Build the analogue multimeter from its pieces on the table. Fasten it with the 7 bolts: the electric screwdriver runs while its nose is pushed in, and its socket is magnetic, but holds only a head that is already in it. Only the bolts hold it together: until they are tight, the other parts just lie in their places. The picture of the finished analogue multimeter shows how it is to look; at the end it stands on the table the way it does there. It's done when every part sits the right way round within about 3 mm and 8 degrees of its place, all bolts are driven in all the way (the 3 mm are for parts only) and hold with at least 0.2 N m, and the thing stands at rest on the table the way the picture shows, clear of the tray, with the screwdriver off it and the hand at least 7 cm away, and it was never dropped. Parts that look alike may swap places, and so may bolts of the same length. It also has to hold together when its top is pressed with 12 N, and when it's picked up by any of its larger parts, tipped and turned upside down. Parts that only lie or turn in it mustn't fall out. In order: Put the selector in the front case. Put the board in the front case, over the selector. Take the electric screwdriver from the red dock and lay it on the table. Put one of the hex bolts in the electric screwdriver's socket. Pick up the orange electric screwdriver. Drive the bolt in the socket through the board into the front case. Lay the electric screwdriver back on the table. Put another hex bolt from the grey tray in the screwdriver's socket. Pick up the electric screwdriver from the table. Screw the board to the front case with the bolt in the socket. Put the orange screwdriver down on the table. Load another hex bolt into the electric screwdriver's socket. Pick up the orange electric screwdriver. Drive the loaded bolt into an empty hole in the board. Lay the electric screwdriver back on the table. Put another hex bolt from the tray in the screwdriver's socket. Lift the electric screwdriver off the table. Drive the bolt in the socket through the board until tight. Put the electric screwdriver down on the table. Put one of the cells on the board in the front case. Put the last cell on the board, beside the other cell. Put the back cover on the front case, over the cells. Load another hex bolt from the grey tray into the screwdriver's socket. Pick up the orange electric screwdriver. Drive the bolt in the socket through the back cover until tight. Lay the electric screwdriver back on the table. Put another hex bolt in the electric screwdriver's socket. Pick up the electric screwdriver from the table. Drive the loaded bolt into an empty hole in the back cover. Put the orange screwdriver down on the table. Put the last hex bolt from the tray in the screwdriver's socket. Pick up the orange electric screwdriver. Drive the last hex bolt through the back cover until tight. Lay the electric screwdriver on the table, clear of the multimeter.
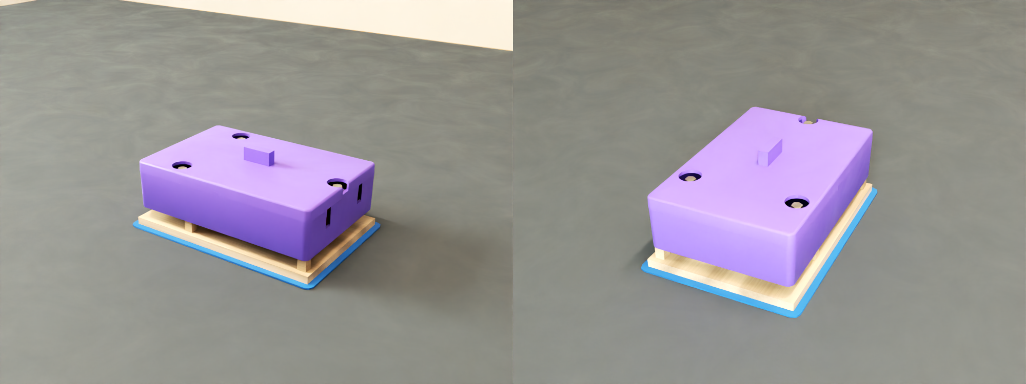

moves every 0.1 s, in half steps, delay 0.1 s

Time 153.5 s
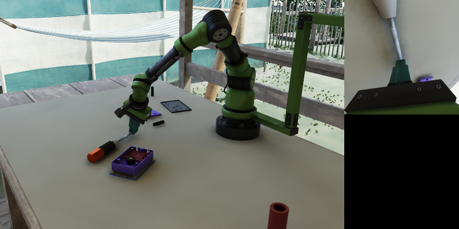C520 R461628562482591536417466544002e530526524

R497500496483500469500
R497500495481500467500
R497500495481498467500
R500502498481500469500
R500502500483500469500
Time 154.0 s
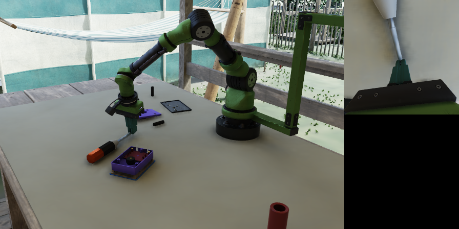C520 R461628561509597522411497546002e518527534

R500500498483500469500
R498500498483500469500
R498502498483500469500
R498502498483500469500
R500500498483500469500
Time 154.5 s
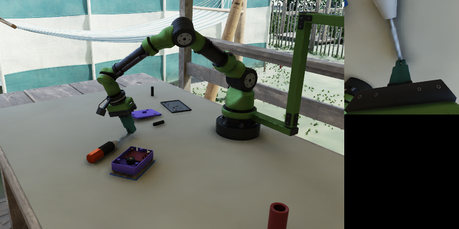C520 R461628561537593507415530544002e505534543

R500500502483500469500
R500502500483500469500
R500502500485500466500
R500502500485500466500
R502502500483502469500
